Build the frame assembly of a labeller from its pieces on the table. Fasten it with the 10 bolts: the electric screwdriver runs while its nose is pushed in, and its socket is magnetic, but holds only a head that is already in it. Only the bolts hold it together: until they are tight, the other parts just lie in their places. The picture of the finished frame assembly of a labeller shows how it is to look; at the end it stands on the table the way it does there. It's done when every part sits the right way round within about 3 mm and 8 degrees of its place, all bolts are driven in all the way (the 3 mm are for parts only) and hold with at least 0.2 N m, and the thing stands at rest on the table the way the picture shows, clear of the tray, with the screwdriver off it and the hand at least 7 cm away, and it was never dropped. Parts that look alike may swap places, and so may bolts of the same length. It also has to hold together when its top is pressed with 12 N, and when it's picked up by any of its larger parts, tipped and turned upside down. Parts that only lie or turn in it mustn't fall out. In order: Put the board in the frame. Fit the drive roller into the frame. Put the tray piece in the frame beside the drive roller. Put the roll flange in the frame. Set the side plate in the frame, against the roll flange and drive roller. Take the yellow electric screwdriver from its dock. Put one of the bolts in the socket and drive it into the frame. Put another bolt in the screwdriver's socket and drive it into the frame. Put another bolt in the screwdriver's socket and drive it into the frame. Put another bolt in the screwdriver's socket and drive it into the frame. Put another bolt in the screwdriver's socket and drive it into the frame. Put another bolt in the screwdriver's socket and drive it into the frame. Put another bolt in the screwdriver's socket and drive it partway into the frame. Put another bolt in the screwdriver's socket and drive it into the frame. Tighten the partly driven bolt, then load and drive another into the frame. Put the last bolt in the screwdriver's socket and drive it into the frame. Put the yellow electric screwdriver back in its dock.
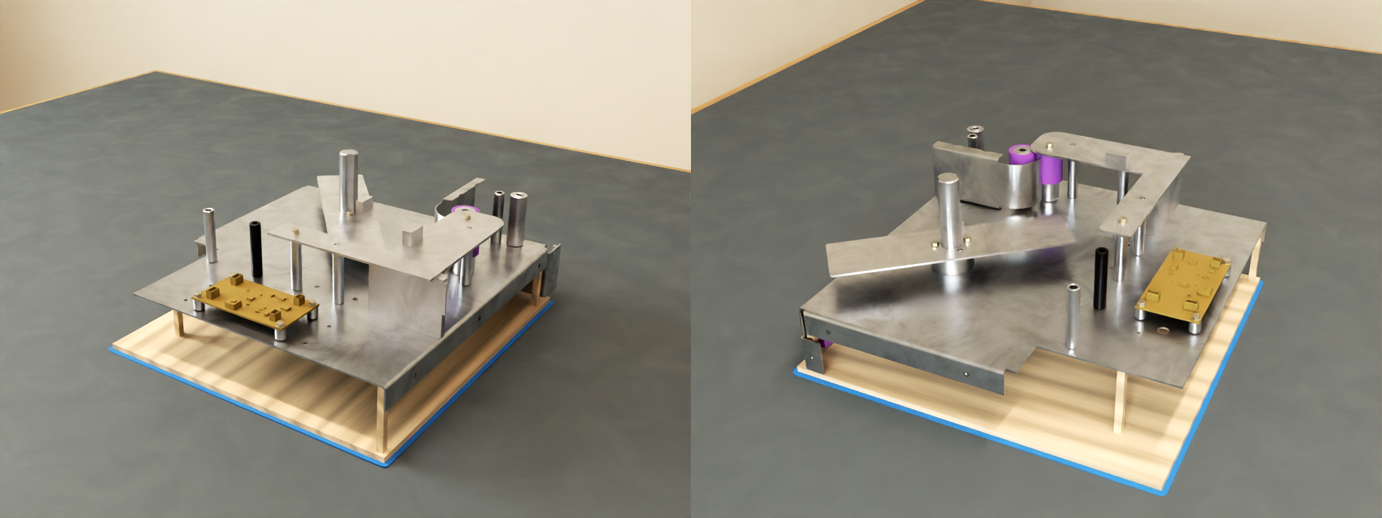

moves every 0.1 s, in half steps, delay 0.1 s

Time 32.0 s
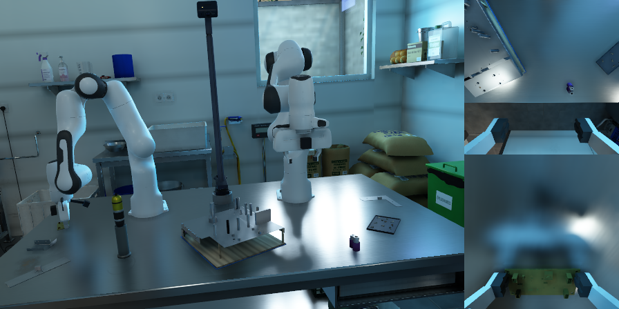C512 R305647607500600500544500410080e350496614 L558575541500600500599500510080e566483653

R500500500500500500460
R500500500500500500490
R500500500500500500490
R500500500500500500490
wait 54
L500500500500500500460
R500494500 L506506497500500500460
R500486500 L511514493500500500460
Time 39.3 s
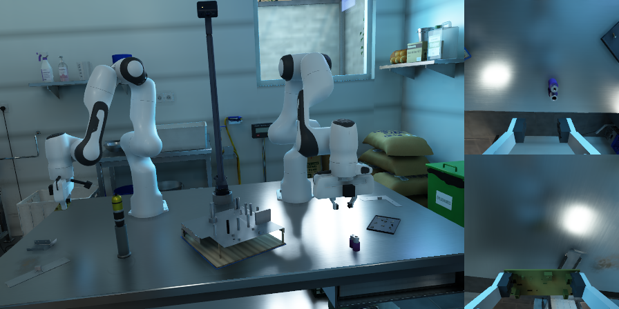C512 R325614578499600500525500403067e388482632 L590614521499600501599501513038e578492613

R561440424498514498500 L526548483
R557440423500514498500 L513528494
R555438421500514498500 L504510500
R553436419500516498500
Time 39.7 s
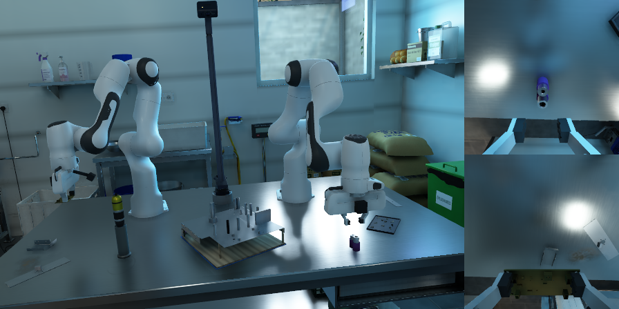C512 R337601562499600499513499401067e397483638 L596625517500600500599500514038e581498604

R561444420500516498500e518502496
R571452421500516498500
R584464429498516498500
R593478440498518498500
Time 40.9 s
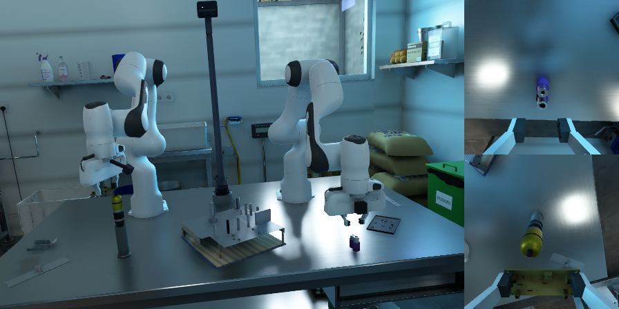C512 R392587525499600499469499405067e402483632 L596626517500600500599500514038e581498604

R605500453500520498500
R603500451500522498500
R603498455498520498500
R606500463498520498500
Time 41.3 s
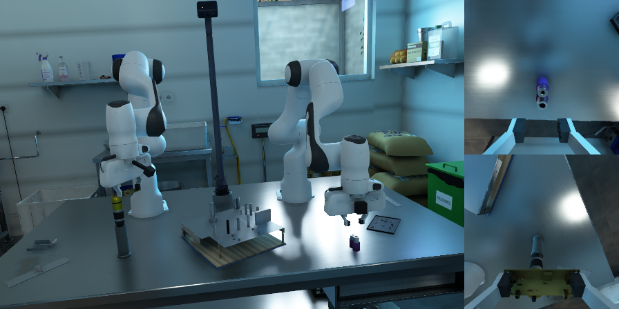C512 R414586515500600500454499411067e401484622 L596626517500600500599500514038e581498604

R608504475498520498500
R608512491500518500500
R609520503500518500500
R610526511500518498500
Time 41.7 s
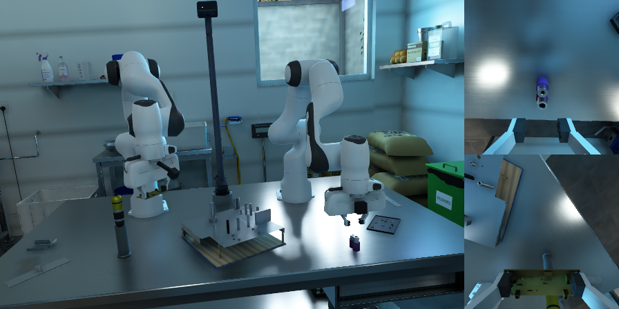C512 R437587510500600499441499420067e398485611 L596626517500600500599500514038e581498604

R608528513500518498500
R609526515500516498500
R609528515500516498500
R610530513500518498500e513532438
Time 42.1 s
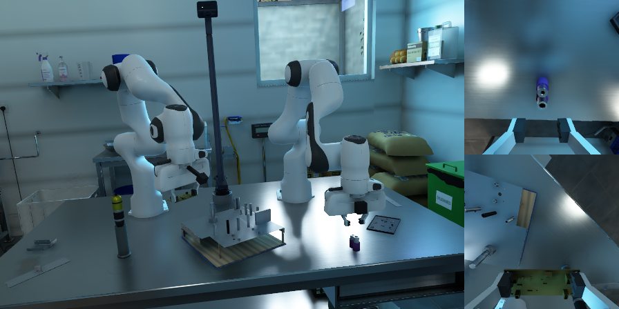C512 R460593512500600499430500429067e399489600 L596626517500600500599500514038e581498604

R608530511500518500500
R608528509500518500500
R612528510500516498500
R612530510500516498500
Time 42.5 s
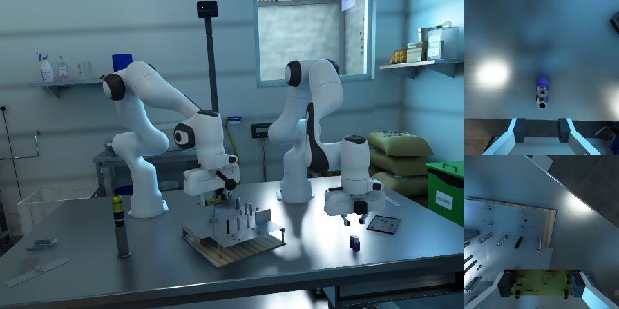C512 R483599515500600500421500439067e404497587 L596626517500600500599500514038e581498604

R600532512498516498500
R580532510498512498500
R549526508498506498500
R523518503
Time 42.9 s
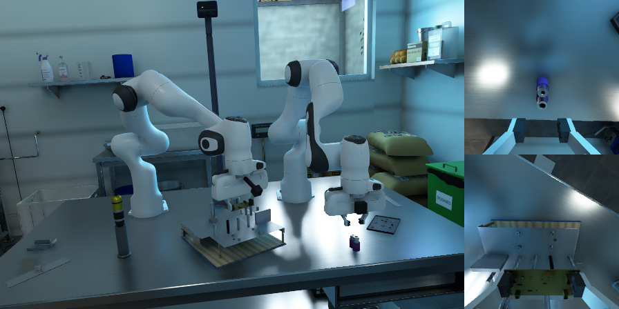C512 R504605517500600500414500448067e414506579 L596626517500600500599500514038e581498604

R506508501500502498500
hold
R500500500500500500500
hold
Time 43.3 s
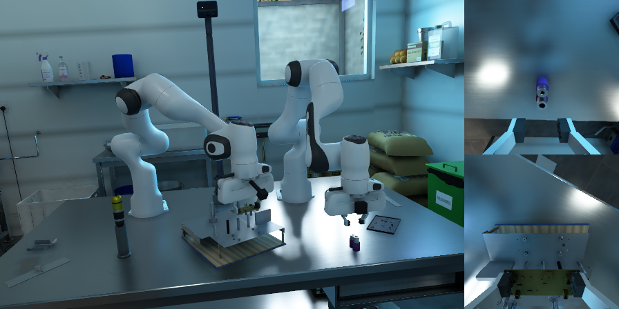C512 R507608518501600500413501450067e416508578 L596626517500600500599500514038e581498604

hold
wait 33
R500504498
R500508498
R500516498502500502500
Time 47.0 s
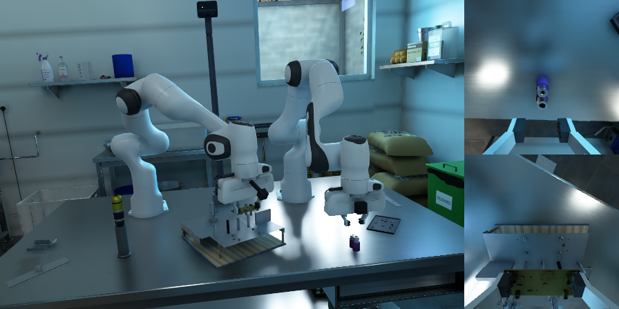C512 R507608518501600499414500450067e416508578 L596626517500600500599500514038e581498604

R502524500
R500538500
R500544500
R498546500
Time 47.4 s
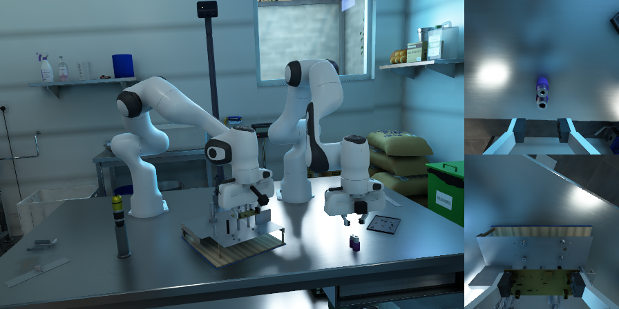C512 R507613517500600501414500450067e417511576 L596626517500600500599500514038e581498604

R498544500500500500500e502522482
R498540500
R498536500
R498526500
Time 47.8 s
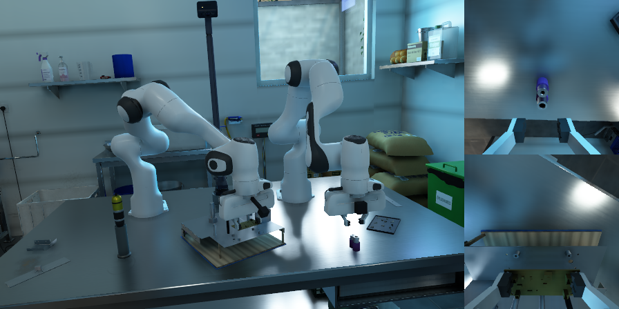C512 R507623517500600501414500450067e418515572 L596626517500600500599500514038e581498604

R500518500
R500510502
R500506502
R500502500
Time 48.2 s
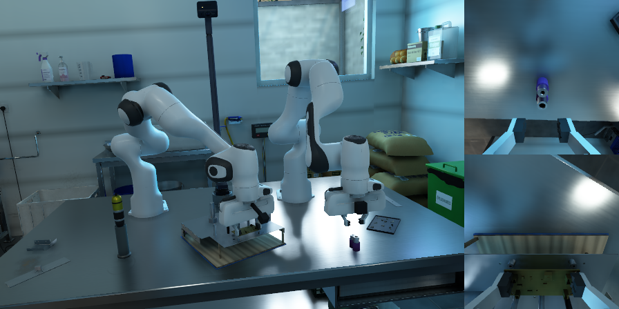C512 R507627517500600501414500450067e419517571 L596626517500600500599500514038e581498604

hold
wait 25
R502502498
R502504498
R502506500
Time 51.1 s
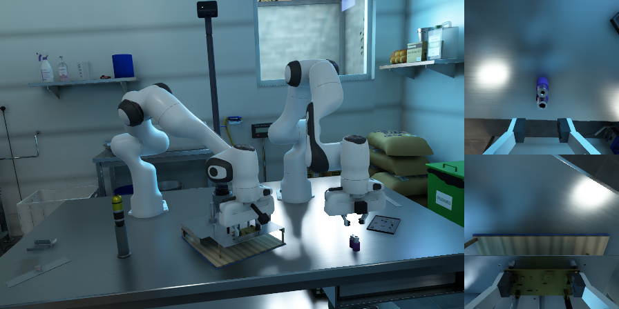C512 R507627517500600501414500450067e419517571 L596626517500600500599500514038e581498604

R500506500
hold
R498504500
hold
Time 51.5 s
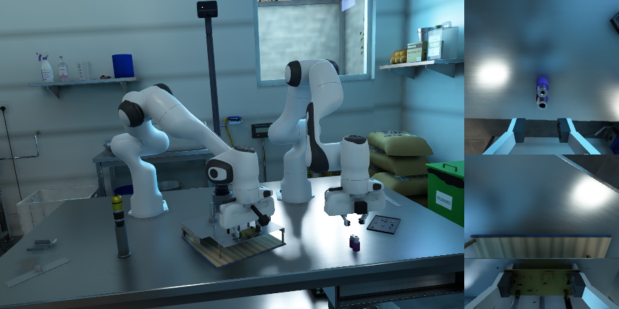C512 R507629517500600501414500449067e420518571 L596626517500600500599500514038e581498604

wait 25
R500502500498500500514
R500502500498500500509
hold
R500502500500500500500
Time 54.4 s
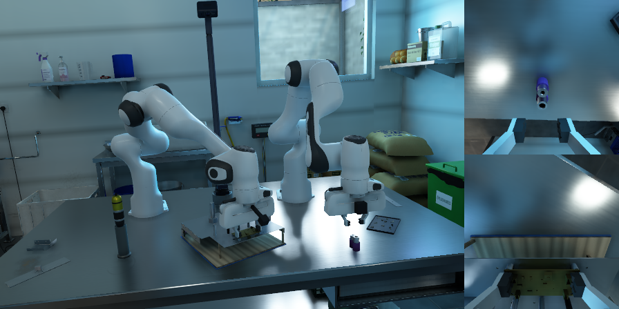C512 R507629517500600500414500449067e420518571 L596626517500600500599500514038e581498604

hold
hold
hold
hold
hold
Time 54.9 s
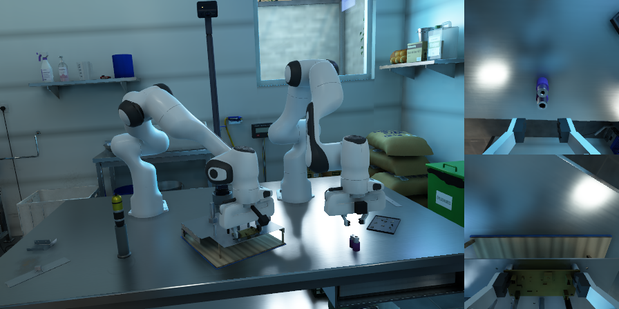C512 R507629517500600500414500449076e420518571 L596626517500600500599500514038e581498604

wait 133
R500496500 L500504500
R498492500 L500512500
R498472500 L500530500500502500500
R498446500 L502548500500504500500
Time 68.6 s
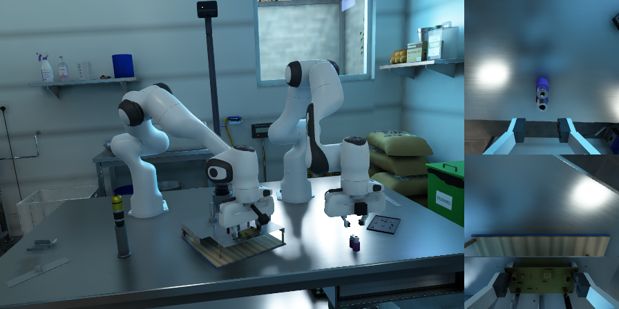C512 R507628517500600500414500450076e420517571 L596627517500600500599500514038e582499603

R504420498 L502556502500504500500
R506408499 L502548500
R504420500 L500534500
R500446500 L498522500
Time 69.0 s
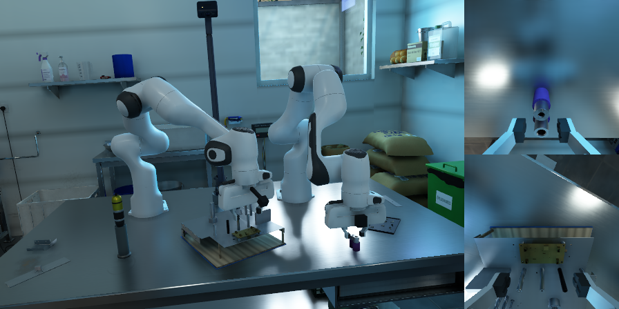C512 R507611517500600499414500449076e417510576 L596638517500600500599500511038e583504597

R498474500 L498510500
hold
L500500500
hold
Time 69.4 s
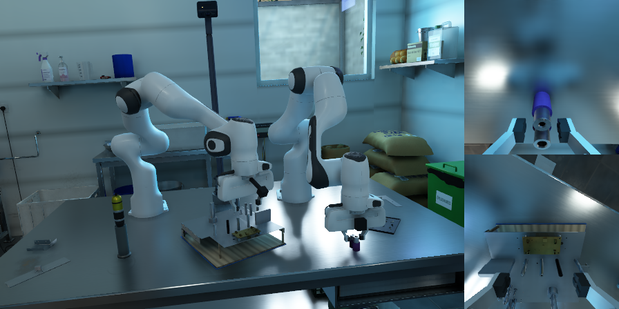C512 R507606517500600500414500449076e416507578 L596640517500600499599500512038e583505596

L500502500500500500462
hold
L500500500
hold
hold
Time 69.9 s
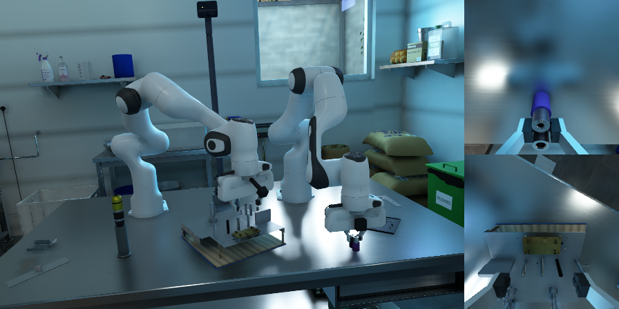C512 R507606517500600500414500449076e416507578 L596640517500600499599500511018e583506595

hold
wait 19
R500500500500500498466
R496496500501500494500 L500494500
R490492499501500488500 L498488500
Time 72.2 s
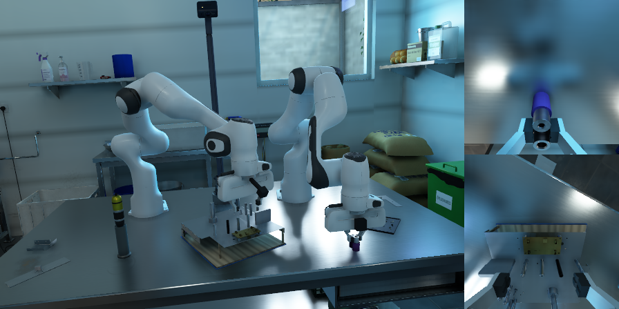C512 R507606517501600500414501449076e416507578 L596640517500600500599500512017e583506595

R478482499503498471500 L498472502
R468470502504496453500e420470508 L498456502500502502500
R455460497507496439500 L486440500497504508500
R454460500508496433500 L468438502498506516500
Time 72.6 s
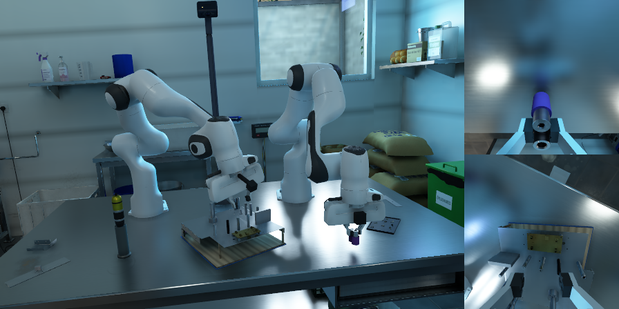C512 R502601517525597502418523448042e406503580 L595633517499600499599501510017e583502599

R451458498508498431500 L440438501497508527500
R449454498507498429500e330556462 L417442500496512537500
R447448496505498429500 L403446500493514543500
R447446496505498429500 L399450500491514545500
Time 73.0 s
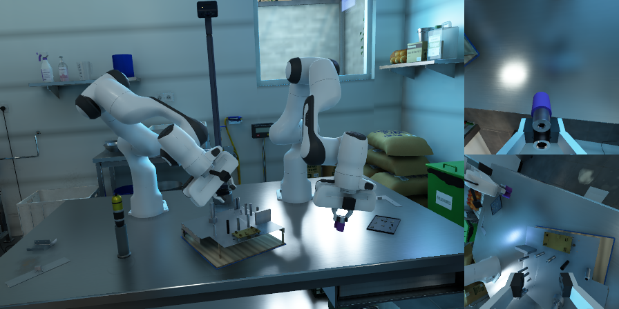C512 R491592517568573507440561448042e378506577 L582620518478598497598522503017e583496607

R451446496505496427500 L399450500492514547500
R449446492505498427500 L399448500490514548500
R451446492504498431500 L399444500487514546500
R455450493504498437500 L397440498487512546500
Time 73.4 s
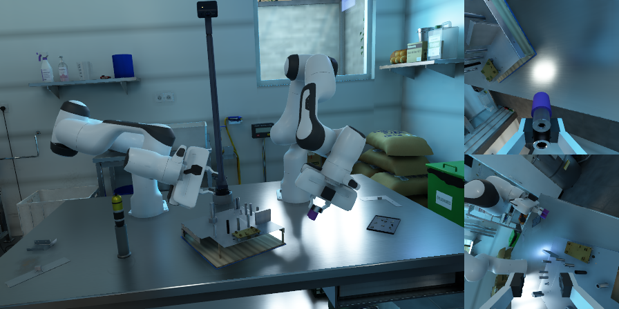C512 R481581517595531509478583449042e343536573 L561610518448585494585552490017e583493612

R467464496504498451500 L397442498487512546500
R478478499502500469500 L401446498485512546500
R490488501500500484500 L400446502484510546500
R496496500501500494500 L398446504484508546500
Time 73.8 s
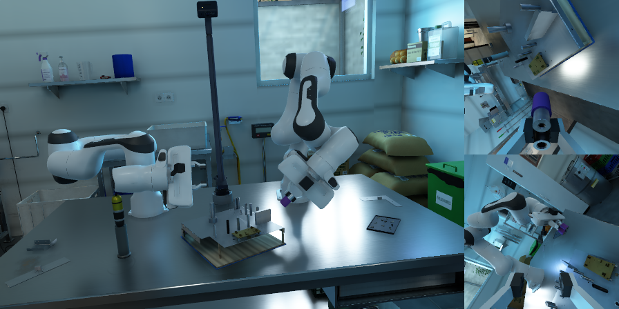C512 R475575516600502510503587450042e331564577 L539598517423564492563574477017e581492615

L398444502483508544500
R500500500 L403442500483506544500
L405440500481506545500
L407440499481504545500
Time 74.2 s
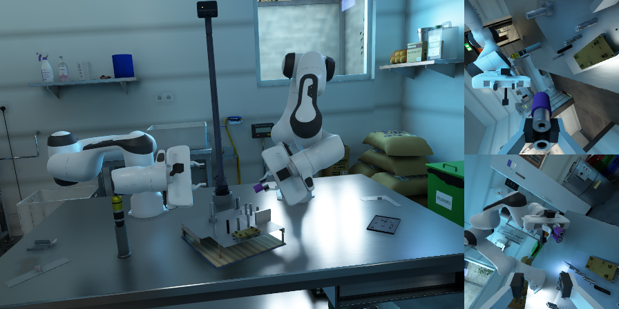C512 R475575516599500510505587451042e331566577 L518586518407535490537586464017e581492614

L411446501483502544500
L418452504485502540500e515518474
L436466504488500530500
L460480503492500519500
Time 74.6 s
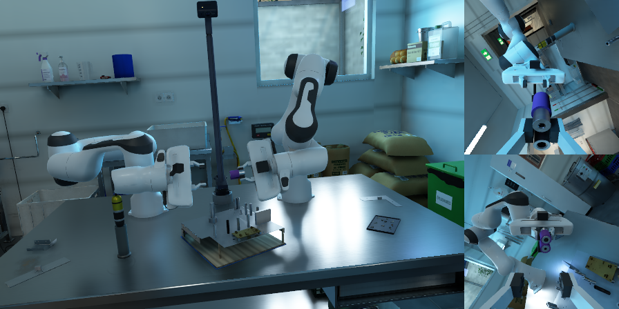C512 R475575516599501510504587451042e331566577 L500575518401506490510587452017e582494610

L480490500497500510500
hold
L498500500
hold
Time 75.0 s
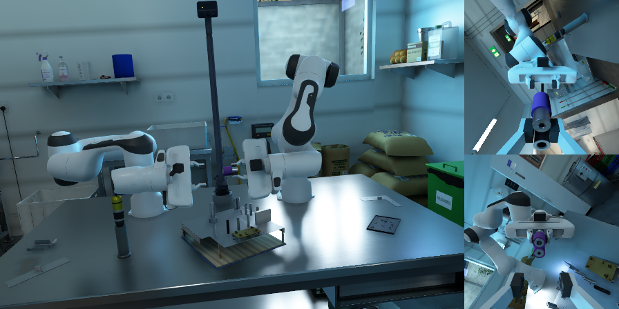C512 R475575516599501510504587451042e331566577 L497573519401500490505587451017e583496608

hold
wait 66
R504500501e503490496
R512500503
R527500505e516484482
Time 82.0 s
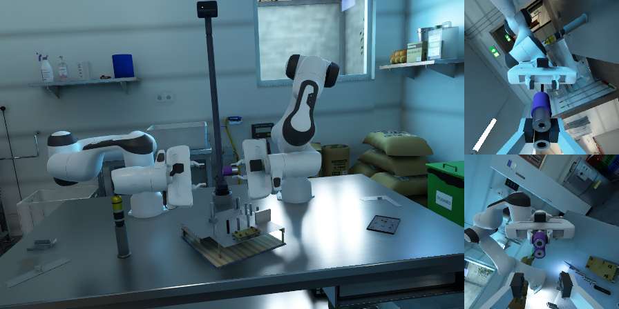C512 R475575516600500510505587451042e331566577 L496574519401500490505587451017e583496608

R539502505502498500500
R547500506
R545500505
R539498507
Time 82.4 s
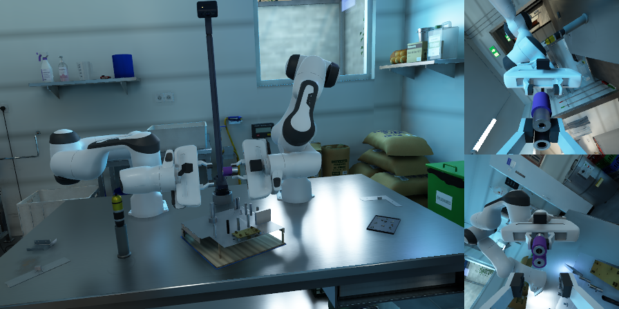C512 R482575517599500511505587451042e336564572 L496574519401500490505587451017e583496608

R531498506
R527500505
R523502503
R518502502
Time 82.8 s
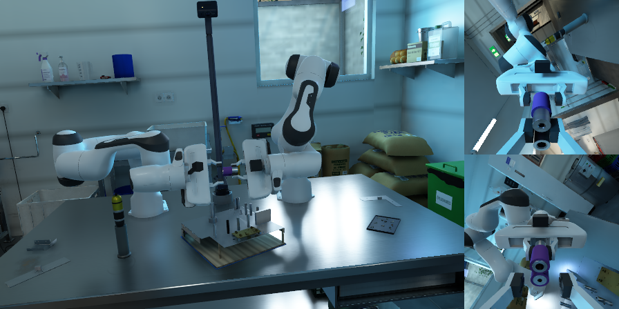C512 R489575518599500511505587451042e341565568 L496574519401500490505587451017e583496608

R510500499
hold
hold
R500500500500500500460
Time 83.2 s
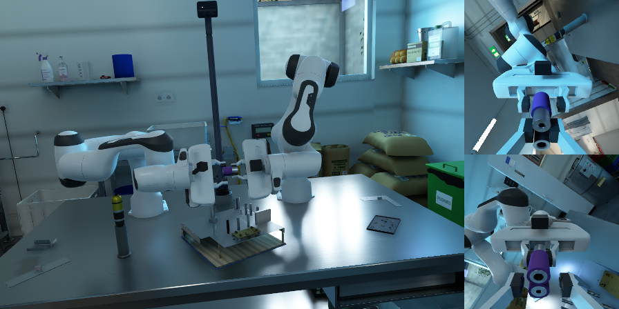C512 R492575519599500511505587451042e343565567 L496574519401500490505587451017e583496608

R500500498500500500460
R500500500500500500460
R500500500500500500468
hold
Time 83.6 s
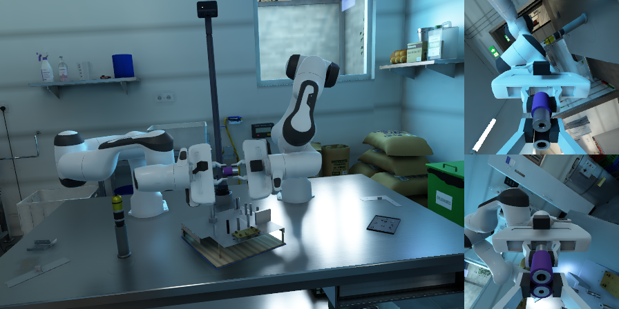C512 R492575519599500511505587451023e343565567 L497574519401500490505587451017e583496607

R500502498
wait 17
L500498500498500502519
hold
hold
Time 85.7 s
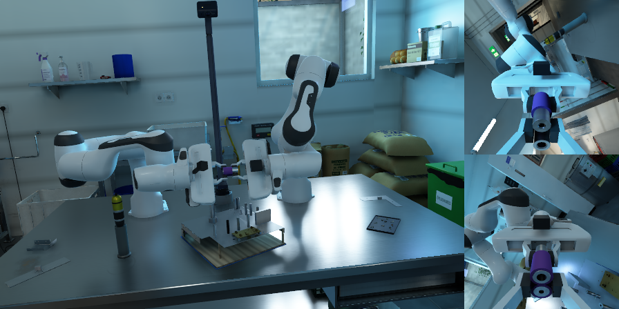C512 R492574519599500511505587451023e343565567 L497574519401500489505587450019e583496608

L500500500500500500500
hold
hold
L500500500
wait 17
L506500501
